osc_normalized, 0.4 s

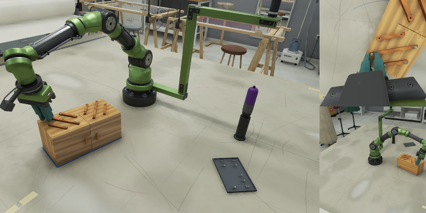R 486 -34 896, -27 -9 -96, -33 94 0, 12. Camera 879 607 1348, -75 -42 -51, -52 85 6

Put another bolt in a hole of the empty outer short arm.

[-0.108, 0.160, 0.260, -0.005, 0.012, 0.142, 0.66]
